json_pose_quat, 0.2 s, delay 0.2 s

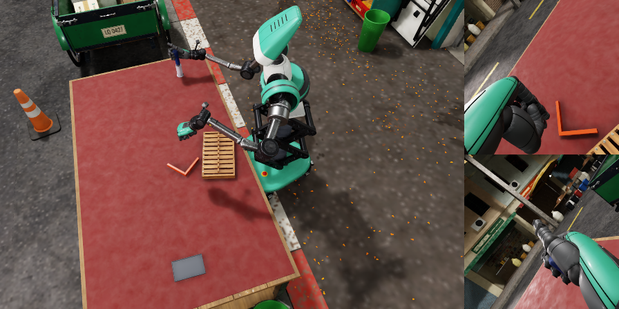R 687 -365 198, 70 70 10, 70 -71 9, 0, tips 66 95 80, 22 48 86, 5 42 84, -11 39 79, -29 46 78. L 542 349 261, 0 -1 -100, -97 26 0, 0, tips 21 -44 80, 17 -47 124, 6 -43 74, -9 -40 66, -23 -39 60. Base. Camera 344 1369 1579, -1 -56 -83, -100 5 -2
{"right": {"position": [0.687, -0.365, 0.198], "rotation": [0.252, -0.607, -0.284, -0.699], "gripper": 0.000, "thumb": [0.066, 0.095, 0.080], "index": [0.022, 0.048, 0.086], "middle": [0.005, 0.042, 0.084], "ring": [-0.011, 0.039, 0.079], "little": [-0.029, 0.046, 0.078]}, "left": {"position": [0.542, 0.349, 0.261], "rotation": [0.004, 0.608, -0.794, 0.004], "gripper": 0.000, "thumb": [0.021, -0.044, 0.080], "index": [0.017, -0.047, 0.124], "middle": [0.006, -0.043, 0.074], "ring": [-0.009, -0.040, 0.066], "little": [-0.023, -0.039, 0.060]}, "base": [0.000, 0.000, 0.000]}

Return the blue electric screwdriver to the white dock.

{"right": {"position": [0.688, -0.364, 0.198], "rotation": [0.252, -0.606, -0.285, -0.699], "thumb": [0.065, 0.096, 0.080], "index": [0.023, 0.080, 0.104], "middle": [0.005, 0.084, 0.111], "ring": [-0.013, 0.078, 0.106], "little": [-0.032, 0.068, 0.091]}, "left": {"position": [0.542, 0.350, 0.261], "thumb": [0.021, -0.045, 0.081], "index": [0.017, -0.049, 0.124]}}
